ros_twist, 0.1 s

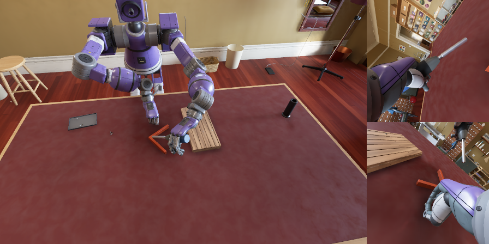R 478 57 3, 0 0 -100, 99 17 0, 0, tips 19 42 106, 19 53 107, 6 45 63, -10 43 56. L 788 157 157, 51 -4 -86, -38 89 -27, 0, tips 19 -67 115, 22 -75 125, 5 -43 121, -13 -61 121. Base. Camera 1219 94 789, -67 11 -73, 15 99 2

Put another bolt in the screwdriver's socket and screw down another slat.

right_twist: {linear: {x: -0.003, y: 0.000, z: -0.011}, angular: {x: 0.00, y: 0.00, z: 0.00}}
right_gripper: {position: 0.000}
right_thumb: {thumb_x: 0.000, thumb_y: 0.000, thumb_z: 0.000}
right_index: {index_x: 0.000, index_y: 0.000, index_z: 0.000}
right_middle: {middle_x: 0.000, middle_y: 0.000, middle_z: 0.000}
right_ring: {ring_x: 0.000, ring_y: 0.000, ring_z: 0.000}
left_twist: {linear: {x: 0.000, y: 0.000, z: 0.000}, angular: {x: 0.00, y: 0.00, z: 0.00}}
left_gripper: {position: 0.000}
left_thumb: {thumb_x: 0.000, thumb_y: 0.000, thumb_z: 0.000}
left_index: {index_x: 0.000, index_y: 0.000, index_z: 0.000}
left_middle: {middle_x: 0.000, middle_y: 0.000, middle_z: 0.000}
left_ring: {ring_x: 0.000, ring_y: 0.000, ring_z: 0.000}
cmd_vel: {linear: {x: 0.000, y: 0.000}, angular: {z: 0.00}}
